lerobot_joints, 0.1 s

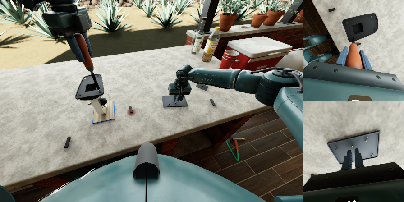R joints 81 27 -102 69 -99 65 -134, 586 -165 30, 17 0 -99, -2 100 0, 10. L joints 121 38 -104 83 -67 100 118, 494 212 351, -1 2 -100, 96 -28 -1, 34. Torso joints 360. Base. Camera 109 -2 528, 68 -2 -73, -3 -100 0
{"right_j1.pos": 81.4, "right_j2.pos": 26.5, "right_j3.pos": -102.5, "right_j4.pos": 69.5, "right_j5.pos": -98.9, "right_j6.pos": 64.9, "right_j7.pos": -134.2, "right_grip.pos": 9, "left_j1.pos": 121.4, "left_j2.pos": 37.5, "left_j3.pos": -103.7, "left_j4.pos": 83.1, "left_j5.pos": -66.7, "left_j6.pos": 99.8, "left_j7.pos": 118.2, "left_grip.pos": 31, "t1.pos": 359.9, "forward.pos": 0.0, "left.pos": 0.0, "turn_left.pos": 0.0}

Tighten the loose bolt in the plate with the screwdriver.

{"right_j1.pos": 81.4, "right_j2.pos": 26.5, "right_j3.pos": -102.5, "right_j4.pos": 69.5, "right_j5.pos": -99.0, "right_j6.pos": 64.9, "right_j7.pos": -134.2, "right_grip.pos": 9, "left_j1.pos": 121.3, "left_j2.pos": 37.6, "left_j3.pos": -103.7, "left_j4.pos": 83.3, "left_j5.pos": -66.8, "left_j6.pos": 99.7, "left_j7.pos": 118.3, "left_grip.pos": 0, "t1.pos": 360.0, "forward.pos": 0.0, "left.pos": 0.0, "turn_left.pos": 0.0}
